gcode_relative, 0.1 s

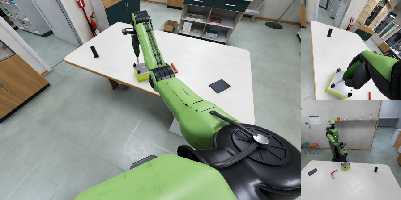R 756 -193 1035, -1 0 -100, 100 -8 -1, 28, tips 15 24 124, 24 67 125, 6 67 125, -10 43 55. Base. Head -22 56. Camera 117 -27 1435, 52 -21 -83, -38 -93 0

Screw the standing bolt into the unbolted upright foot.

G91 G1 X0.7 Y-8.9 Z0.0 A0.0 B0.0 C-1.0 S13.2
